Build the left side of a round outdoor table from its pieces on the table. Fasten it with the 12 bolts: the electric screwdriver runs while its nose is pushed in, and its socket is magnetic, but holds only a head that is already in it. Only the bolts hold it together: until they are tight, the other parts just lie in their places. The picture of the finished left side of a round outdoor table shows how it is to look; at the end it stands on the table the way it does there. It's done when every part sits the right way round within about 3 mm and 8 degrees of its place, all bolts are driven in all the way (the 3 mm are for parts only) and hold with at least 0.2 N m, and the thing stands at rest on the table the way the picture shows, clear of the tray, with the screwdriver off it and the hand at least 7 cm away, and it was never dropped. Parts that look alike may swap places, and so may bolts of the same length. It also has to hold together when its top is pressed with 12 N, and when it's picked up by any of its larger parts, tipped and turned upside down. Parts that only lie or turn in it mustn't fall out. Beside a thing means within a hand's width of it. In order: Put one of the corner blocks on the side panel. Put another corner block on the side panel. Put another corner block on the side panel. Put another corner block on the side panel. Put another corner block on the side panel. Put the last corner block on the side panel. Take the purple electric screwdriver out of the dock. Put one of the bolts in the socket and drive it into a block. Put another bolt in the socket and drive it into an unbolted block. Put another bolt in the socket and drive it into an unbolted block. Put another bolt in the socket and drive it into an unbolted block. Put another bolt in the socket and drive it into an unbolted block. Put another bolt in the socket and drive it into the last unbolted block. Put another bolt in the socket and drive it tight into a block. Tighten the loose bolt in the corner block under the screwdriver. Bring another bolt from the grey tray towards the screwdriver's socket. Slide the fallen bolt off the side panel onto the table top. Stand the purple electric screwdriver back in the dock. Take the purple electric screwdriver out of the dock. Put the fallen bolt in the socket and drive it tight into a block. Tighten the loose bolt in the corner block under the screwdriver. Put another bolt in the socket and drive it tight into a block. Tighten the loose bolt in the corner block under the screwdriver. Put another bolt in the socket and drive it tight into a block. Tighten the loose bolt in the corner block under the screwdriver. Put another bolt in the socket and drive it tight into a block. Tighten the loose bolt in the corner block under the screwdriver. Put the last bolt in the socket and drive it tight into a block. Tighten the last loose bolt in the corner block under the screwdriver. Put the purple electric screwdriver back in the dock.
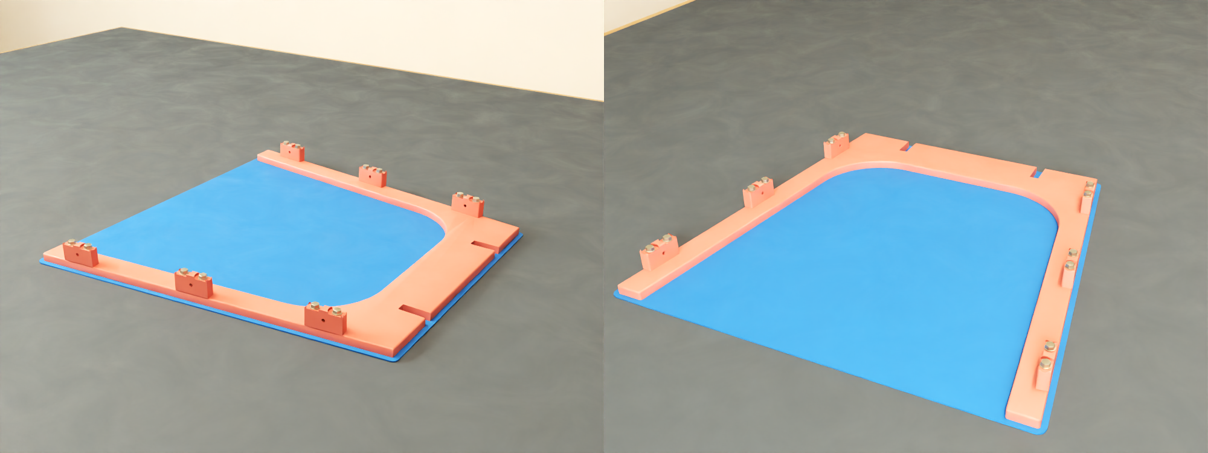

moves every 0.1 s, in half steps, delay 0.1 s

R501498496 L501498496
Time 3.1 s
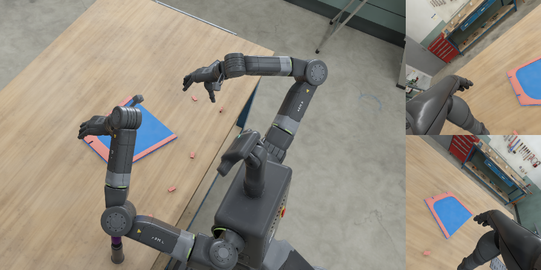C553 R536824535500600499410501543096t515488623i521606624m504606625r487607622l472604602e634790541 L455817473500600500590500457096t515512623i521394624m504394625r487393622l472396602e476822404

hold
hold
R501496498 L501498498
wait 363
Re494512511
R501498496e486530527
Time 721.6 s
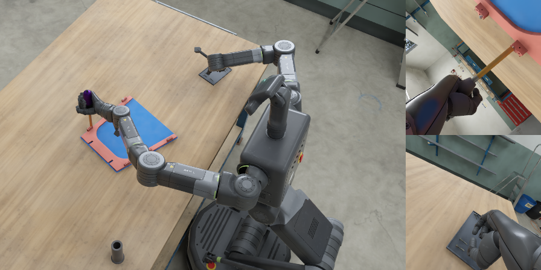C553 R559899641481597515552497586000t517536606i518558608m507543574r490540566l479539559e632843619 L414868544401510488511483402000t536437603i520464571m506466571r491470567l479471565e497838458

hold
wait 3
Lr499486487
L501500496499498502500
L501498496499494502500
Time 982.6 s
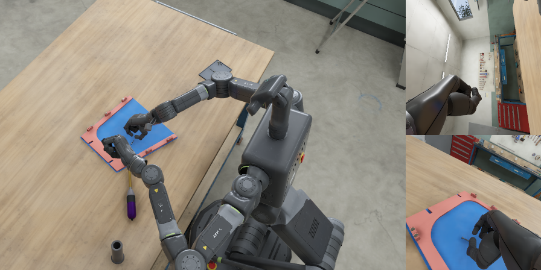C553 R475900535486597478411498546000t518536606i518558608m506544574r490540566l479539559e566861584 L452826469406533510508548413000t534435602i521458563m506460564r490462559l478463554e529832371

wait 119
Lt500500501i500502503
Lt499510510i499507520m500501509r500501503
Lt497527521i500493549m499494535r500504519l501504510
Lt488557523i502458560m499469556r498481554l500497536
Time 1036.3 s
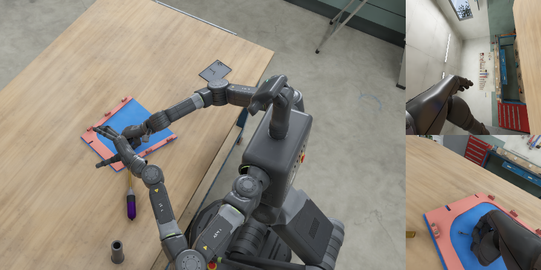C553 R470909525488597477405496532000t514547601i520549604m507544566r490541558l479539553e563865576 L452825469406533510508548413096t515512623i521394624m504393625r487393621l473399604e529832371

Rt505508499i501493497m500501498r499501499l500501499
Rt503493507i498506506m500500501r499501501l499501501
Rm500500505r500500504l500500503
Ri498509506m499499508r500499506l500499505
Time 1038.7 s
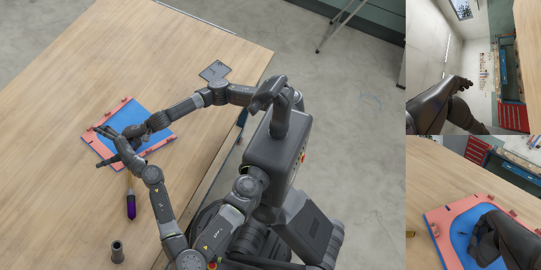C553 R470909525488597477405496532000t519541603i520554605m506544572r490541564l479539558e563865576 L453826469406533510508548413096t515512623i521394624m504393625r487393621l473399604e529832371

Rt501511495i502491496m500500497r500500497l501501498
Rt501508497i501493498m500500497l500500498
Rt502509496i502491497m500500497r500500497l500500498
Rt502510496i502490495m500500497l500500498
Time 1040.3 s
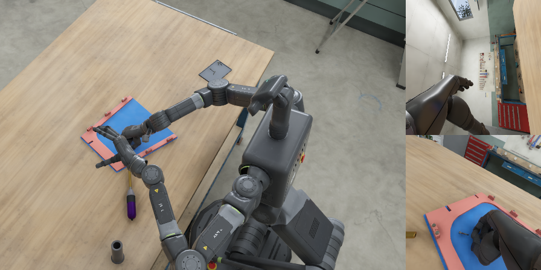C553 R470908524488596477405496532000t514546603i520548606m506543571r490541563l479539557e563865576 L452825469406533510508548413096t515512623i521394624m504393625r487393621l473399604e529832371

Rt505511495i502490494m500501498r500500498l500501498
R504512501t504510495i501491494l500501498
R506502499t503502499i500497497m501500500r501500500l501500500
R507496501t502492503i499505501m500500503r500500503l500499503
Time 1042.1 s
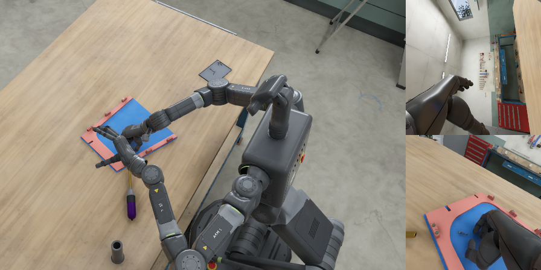C553 R470908525490597477405497532005t518532606i518560608m506544574r490540566l479539559e563865576 L452826469406533510508548413096t515512623i521394624m504393625r487393621l473399604e529832371

R502492501t500505499m500500497r500500497
R502478501t499497502i499504502m500500503r500500502l500500503
R503464505i499503503
R506460512t500499500i500499500m500500502r500500502l499500502
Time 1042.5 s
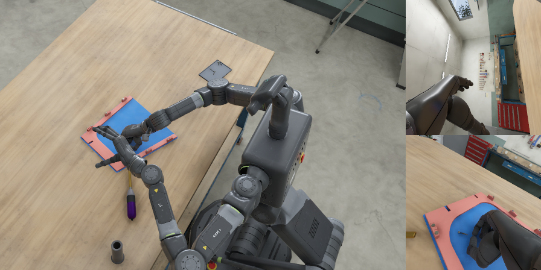C553 R470907525489597477405497532000t518538604i519556605m506544571r490540563l479539557e563864577 L452826469406533510508548413096t515512623i521394624m504393625r487393621l473399604e529832371

R506464515t501506497i502492497m500500497r500500497l500500498
R507474511t501509495i502491495r500500497
R505484507t499499502i499503502m500500501r500500501l500500501
R503490505t499496503r500500502l500500502
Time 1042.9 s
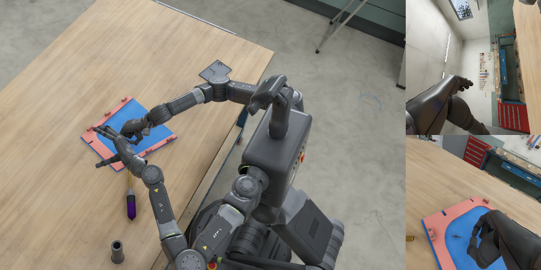C553 R471901527489597477405497532000t518538604i520553605m506544572r490540564l479539558e563862579 L452825469406533510508548413096t515512623i521394624m504393625r487393621l473399604e529832371

hold
R502496501r500500501
hold
R503496500
hold
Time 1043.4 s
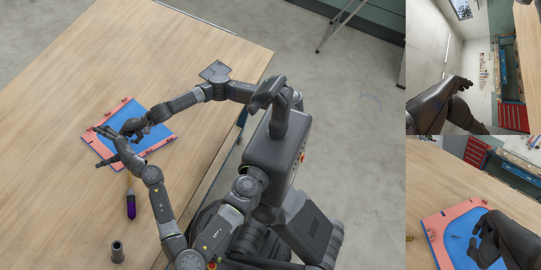C553 R471900528489597477405497532000t517536606i518558608m506544574r490540565l479539560e563861580 L452826469406533510508548413096t515512623i521394624m504393625r487393621l473399604e529832371

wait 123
R500494497504498498500
R498490493508492496500
R497482485514486496500
R497478482518480494500
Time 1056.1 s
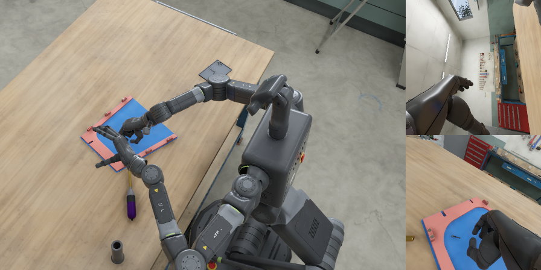C553 R471899527490597478405498531000t517536606i518558608m506544574r490540566l479539560e562860579 L452826469406533510508548413096t515512623i521394624m504393625r487393621l473399604e529832371

R495472478521478494500
R493472477521478494500e470458473
R495476481518482494500
R496482486514486496500
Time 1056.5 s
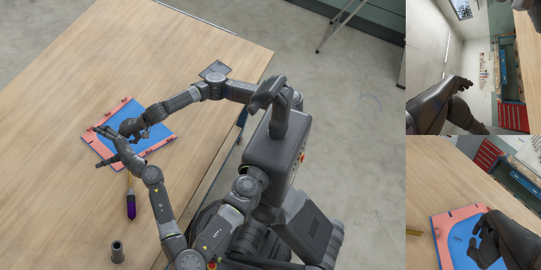C553 R470895523497600491401499516000t517536606i518558608m506544574r490540566l479539560e557854574 L452826469406533510508548413096t515512623i521394624m504393625r487393621l473399604e529832371

R499488492508490496500
R501492496504494498500
R501494498503496500500
hold
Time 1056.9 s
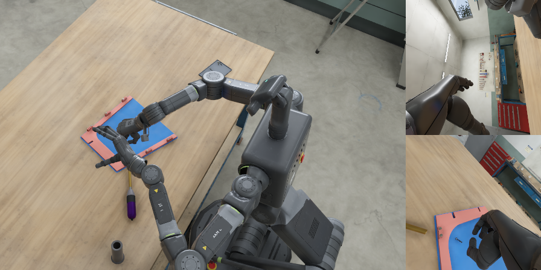C553 R469892521501600498400501508000t517536606i518558608m506544574r490540566l479539560e554850572 L452826469406533510508548413096t515512623i521394624m504393625r487393621l473399604e529832371

R503496500
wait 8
Rt500498503i499503504
Rt500488512i497516514
Rt500471518i496534517
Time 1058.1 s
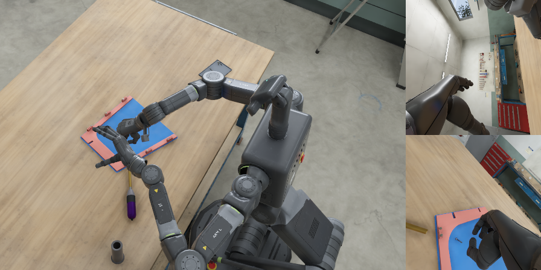C553 R469892521500600499400501507000t517536606i518558608m506544574r490540566l479539560e554850571 L452826469406533510508548413096t515512623i521394624m504393625r487393621l473399604e529832371

Rt499462515i496540511
Rt499467506i500532502
Rt498478499
hold
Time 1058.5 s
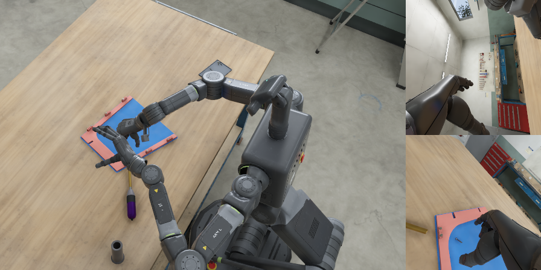C553 R469892521500600499400501507059t517498626i514601625m506544574r490540566l479539560e554850571 L452826469406533510508548413096t515512623i521394624m504393625r487393621l473399604e529832371

hold
hold
hold
R503502500t500509501i500495501
R503510500t500515501i500489501
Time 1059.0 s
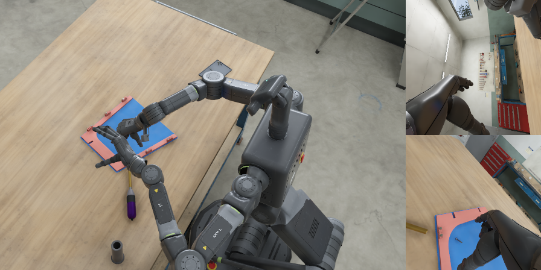C553 R469892521500600499400501507071t515488623i515604624m506544574r490540566l479539560e554850571 L452826469406533510508548413096t515512623i521394624m504393625r487393621l473399604e529832371

R503514503t500515501i500488501
R503512503t500513500i500492499
R502508501t500513500i500491499
R503504500t500514500i500489500
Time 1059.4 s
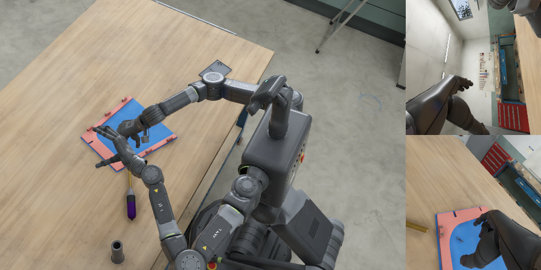C553 R469894521501600499400501507050t515503624i515592626m506544574r490540566l479539560e555851571 L452826469406533510508548413096t515512623i521394624m504393625r487393621l473399604e529832371

Rt500513500i500487500
Rt500510500i500487500
Rt500509500i500488500
R503498500t500508500i500488500
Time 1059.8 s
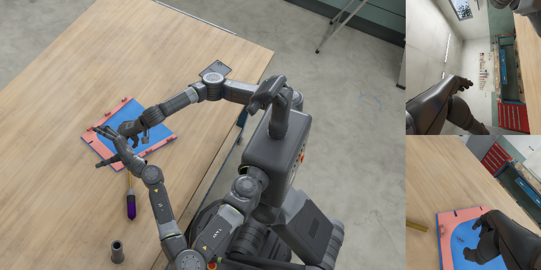C553 R469895521500600499400501507026t515519624i515577625m506544574r490540566l479539560e555852571 L452826469406533510508548413096t515512623i521394624m504393625r487393621l473399604e529832371

Rt500509500i500488500
Rt500510500i501488500
Rt500510500i500495500
Rt500504500i501495500
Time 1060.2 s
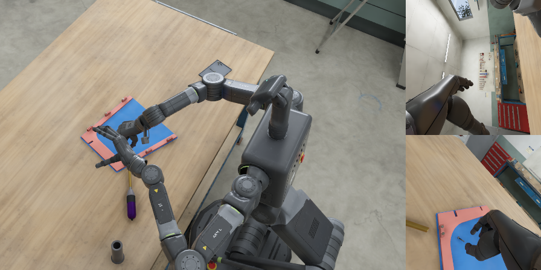C553 R469895521500600499400501507009t515530625i515563626m506544574r490540566l479539560e555852571 L452826469406533510508548413096t515512623i521394624m504393625r487393621l473399604e529832371

Rt500502500i500499500
Rt500505498i501491498r500500499l500500499
Rt501514495i502485494m500500497r500500497l500500498
Rt502517494i503482493l501500497
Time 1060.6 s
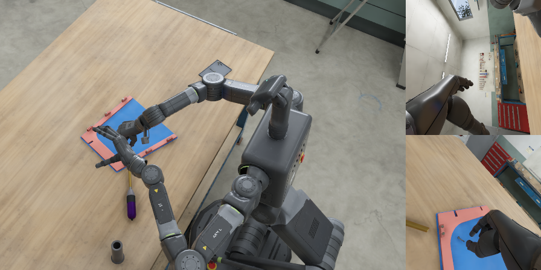C553 R469895521500600499400501507002t515534625i516559626m506544574r490540566l479539560e555852571 L452826469406533510508548413096t515512623i521394624m504393625r487393621l473399604e529832371

Rt501511496i502489496m500500497r500500497
Rm500500497r500500497l501501497
Rt501509497i501492497m500500497r500500497
Rt500496502i499507502m500500504r500501503l499500503
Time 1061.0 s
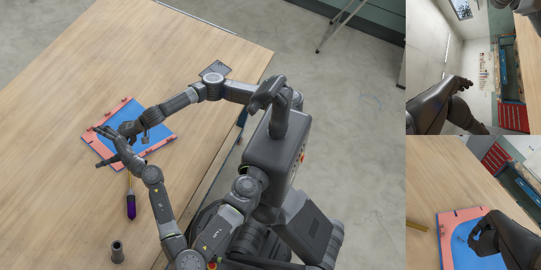C553 R469895521500600499400501507000t515541623i517551624m506544570r490540562l480539556e555852571 L452826469406533510508548413096t515512623i521394624m504393625r487393621l473399604e529832371

Rm500499504l499500503
Rm500500505
Rr500499502l500500502
Rt500499500
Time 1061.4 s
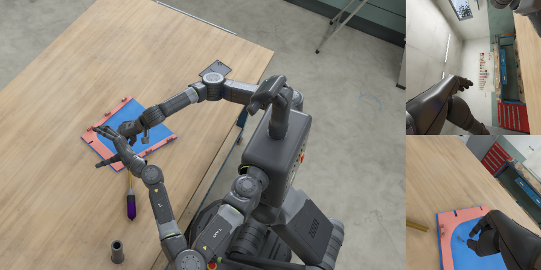C553 R469895521500600499400501507000t515538624i516556625m506543573r490541564l479539558e555852571 L452826469406533510508548413096t515512623i521394624m504393625r487393621l473399604e529832371

Rr500499501
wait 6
R503500500t500505500i500495500
R503502497
R502506494t500505500i501494500
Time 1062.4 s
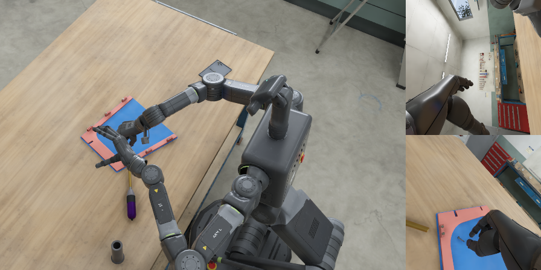C553 R469895521500600499400501507000t515537624i516557626m506544574r490540566l479539560e555852571 L452826469406533510508548413096t515512623i521394624m504393625r487393621l473399604e529832371

R502506494t500502499
R502506494t500506498i501492498m500500499r500500499l500500499
R502506494t501511496i502488495m500500497r500500497l500500497
R502508491t501513496i502487495l501500497
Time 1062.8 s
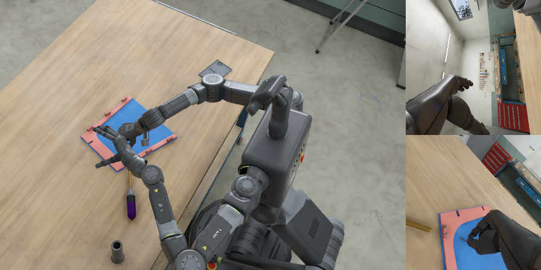C553 R469897519501600499400501507000t515540624i517552626m506544574r490540565l479539559e555853570 L452826469406533510508548413096t515512623i521394624m504393625r487393621l473399604e529832371

R501508493m500500497r500500497
R501508496m500500497r500500497l501501497
R503508500m500500497r500500497
R503510500m500500497r500500497
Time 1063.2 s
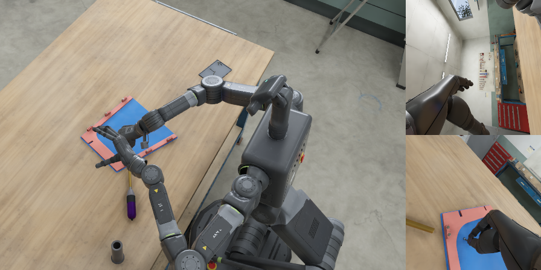C553 R469899518501600499400501507000t515542624i517552626m507544570r490540562l479540556e554854569 L452826469406533510508548413096t515512623i521394624m504393625r487393621l473399604e529832371

R502510501m500500497r500500497l500500498
R500510500m500500497l500500498
R500508500m500500497r500501497l500500498
Rm500500497l500501498
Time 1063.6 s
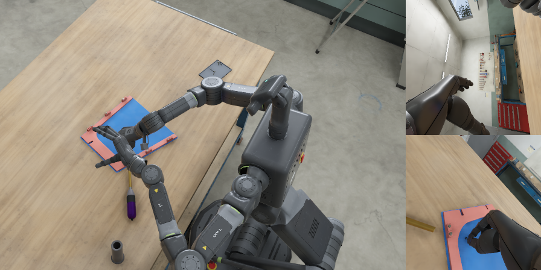C553 R469902518501600499400501507000t515542624i517552626m507544566r490540558l479540553e554855568 L452826469406533510508548413096t515512623i521394624m504393625r487393621l473399604e529832371

R503502500
Rm500501498r499501499l500501499
R504502501r499502499
hold
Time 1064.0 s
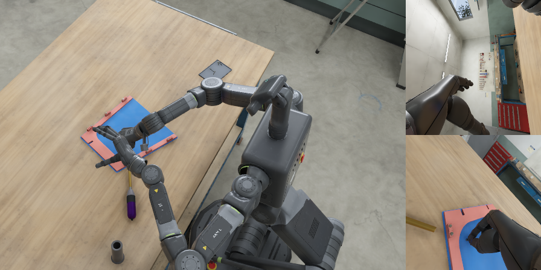C553 R469903518500600499400501507000t511545623i517547624m507545563r490541556l479541551e554855568 L452826469406533510508548413096t515512623i521394624m504393625r487393621l473399604e529832371

R503502503l500501500
R502498501
R502496501
hold
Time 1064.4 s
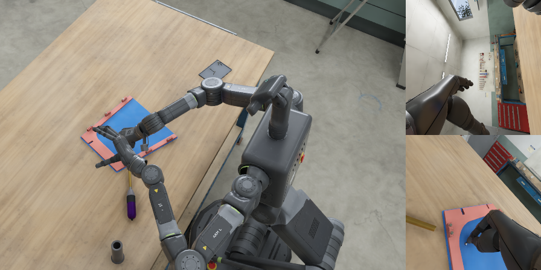C553 R469903518501600499400501507000t511550621i519540621m506545563r490543556l479542551e555856568 L452826469406533510508548413096t515512623i521394624m504393625r487393621l473399604e529832371

Ri500501500
Rt505502500
hold
hold
hold
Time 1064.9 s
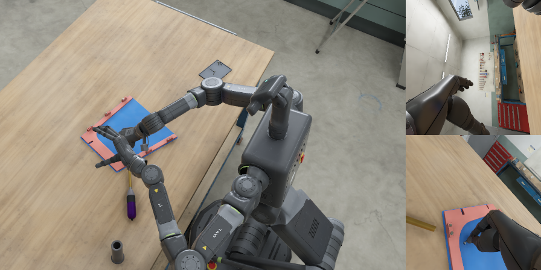C553 R469903518501600499400501507000t511551621i519540621m507545563r490543556l479542551e555856568 L452826469406533510508548413096t515512623i521394624m504393625r487393621l473399604e529832371

hold
R503498500500498500500
R504496501500490500500
R506496499500482500500
R506496499500476500500
R506496499500476500500
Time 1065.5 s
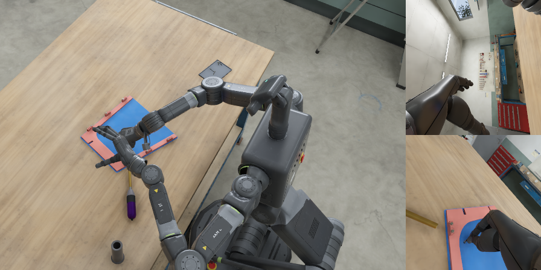C553 R469903518501600499400501499000t511551621i519540621m507545563r490543556l479542551e555856569 L452826469406533510508548413096t515512623i521394624m504393625r487393621l473399604e529832371

R506498499500476500500
R506498499499474502500
R506498499499474502500
R507498501500474500500
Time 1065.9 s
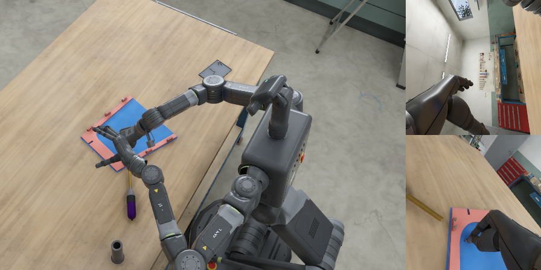C553 R470903517500600499402500482000t511551621i519540621m507545563r490543556l479542551e556856571 L452826469406533510508548413096t515512623i521394624m504393625r487393621l473399604e529832371

R507498501500476500500
R506498502500476500500
R506496502500474500500
R507496501500474500500
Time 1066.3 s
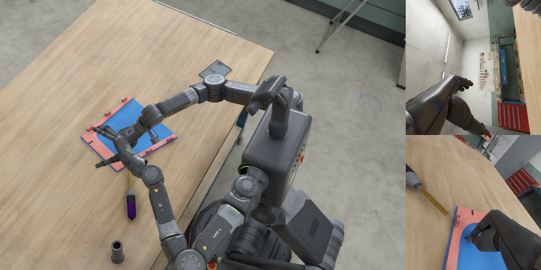C553 R471903517501600499406500465000t511551621i519540621m507545563r490543556l479542551e557856573 L452826469406533510508548413096t515512623i521394624m504393625r487393621l473399604e529832371

R506496499499474502500
R504496501500476500500
R506498502500476500500
R507498501500474500500
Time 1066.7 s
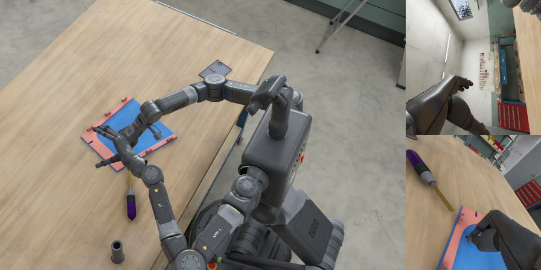C553 R471902517501600499413500451000t511551621i519540621m507545563r490543556l479542551e557856574 L452826469406533510508548413096t515512623i521394624m504393625r487393621l473399604e529832371

R507498501498474499500
R506498502498474499500
R504498501500476500500e497494495
R504498501500476500500
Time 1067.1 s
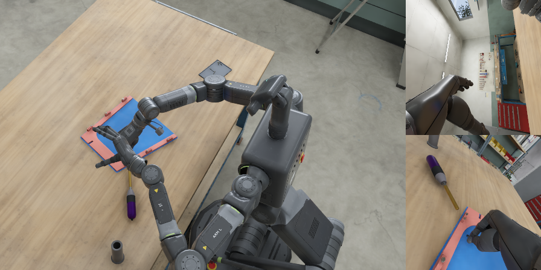C553 R472902517501600499423500437000t511551621i519540621m507545563r490543556l479542551e557856573 L452826469406533510508548413096t515512623i521394624m504393625r487393621l473399604e529832371

R504496501499474502500
R506496502499474502500
R506498502500476500500
R506498502500476500500
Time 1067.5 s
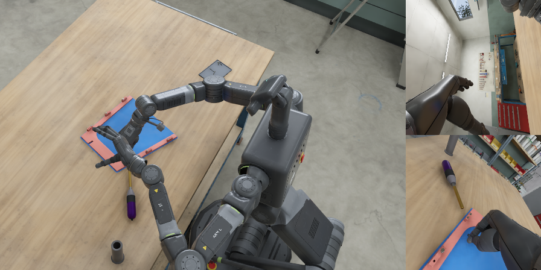C553 R473902517500600499436499423000t511551621i519540621m507545563r490543556l479542551e557856572 L452826469406533510508548413096t515512623i521394624m504393625r487393621l473399604e529832371

R506498502500474500500
R506498502500474500500
R506496502500476500500
R505498504500476500500
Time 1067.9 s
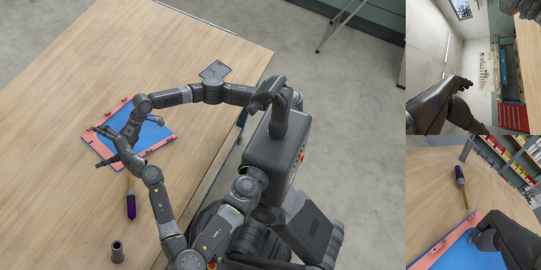C553 R474902517501600499451499413000t511551621i519540621m507545563r490543556l479542551e555856569 L452826469406533510508548413096t515512623i521394624m504393625r487393621l473399604e529832371

R505498504500474500500e488484480
R506498502500474500500
R505496504500476500500e485474480
R506498502500476500500
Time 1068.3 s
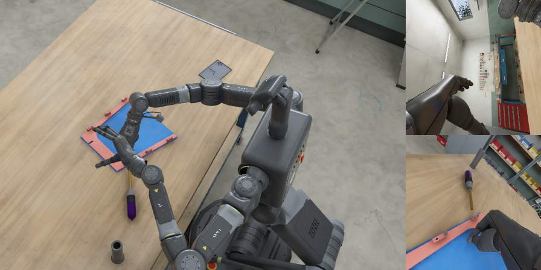C553 R474903518501600499467499406000t511551621i519540621m507545563r490543556l479542551e553854566 L452826469406533510508548413096t515512623i521394624m504393625r487393621l473399604e529832371

R505496504500484500500
hold
R502496501
hold
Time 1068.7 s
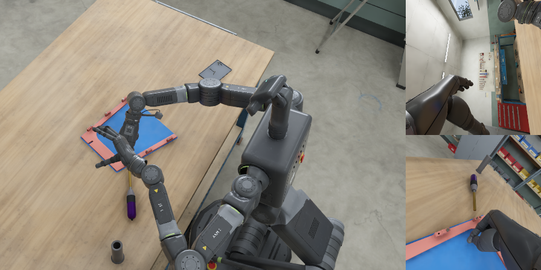C553 R475902518501600499476499403000t511551621i519540621m507545563r490543556l479542551e551851563 L452826469406533510508548413096t515512623i521394624m504393625r487393621l473399604e529832371

hold
hold
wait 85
R503494500e499490502
R502484501500502500500
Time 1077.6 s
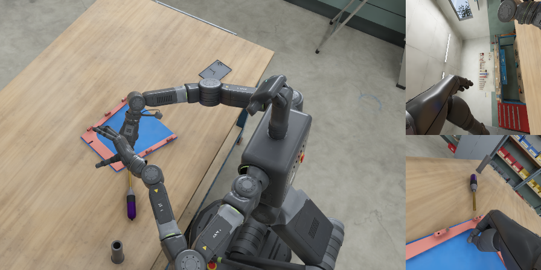C553 R474902518501600499476499403000t511551621i519540621m507545563r490543556l479542551e551851563 L452826469406533510508548413096t515512623i521394624m504393625r487393621l473399604e529832371

R497476500500506500500t505500500i500502501e498478506
R490472497499514502500t504493501i498508503m500498503r500499504l500498503
R485476493500520500500t504485503i497517505m500499508r500499505l500498504e497474500
R481478492500526500500t504482504i497520505m500500508r501497508l500497506
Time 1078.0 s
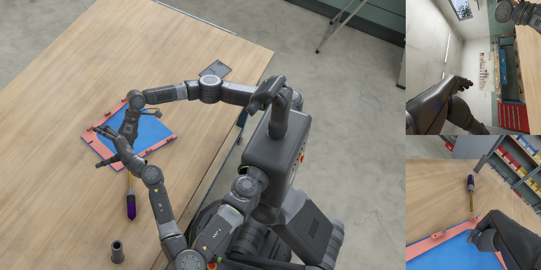C553 R474900518501600499473499404000t511551621i519540621m507545563r490543556l479542551e551848564 L452826469406533510508548413096t515512623i521394624m504393625r487393621l473399604e529832371

R482480493500524500500m500500507r501498507l500498506
R487484494499520502500m500500505r500499505
R494488498502512501500l500500502
R497494500502508501500
